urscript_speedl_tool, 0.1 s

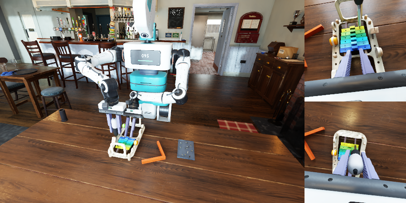R -193 491 632, 1 100 1, -98 0 21, 34. L -146 600 726, -13 76 -63, -98 0 21, 25. Base. Camera 644, 0 45 89, 100 -1 0

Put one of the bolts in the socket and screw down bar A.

speedl(in_tool([0.004, -0.004, 0.008, 0.00, 0.00, 0.00]), a=5) # right
rq_move(206) # right
speedl(in_tool([0.000, 0.000, 0.000, 0.00, 0.00, 0.00]), a=5) # left
rq_move(205) # left
set_base([0.000, 0.000, 0.00])
